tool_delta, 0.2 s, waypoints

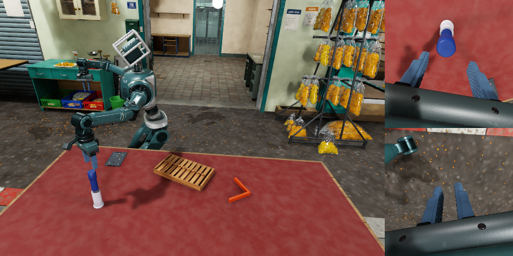R -812 590 1728, 0 100 0, -98 0 -20, 20. L -430 619 818, 0 100 1, -74 -1 67, 62. Base. Camera 1625, 1 47 88, 100 -3 0

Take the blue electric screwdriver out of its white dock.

R500500500 L504492497502501496500 B499500500
